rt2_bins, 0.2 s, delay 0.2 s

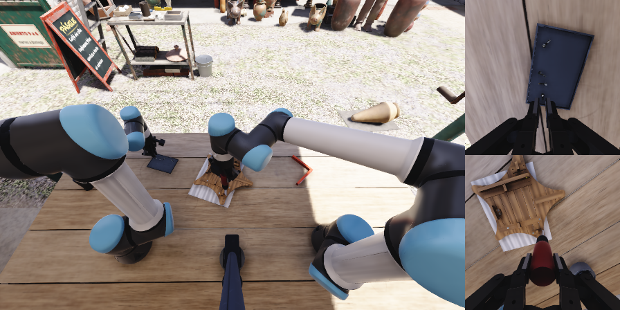R 272 28 218, -2 0 -100, -57 -82 1, 34. L 505 428 61, 0 0 -100, -99 12 0, 10. Camera -87 -1 855, 59 0 -81, -1 -100 0

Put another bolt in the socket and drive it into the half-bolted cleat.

0 128 128 127 128 128 128 255 128 128 128 128 128 128 225
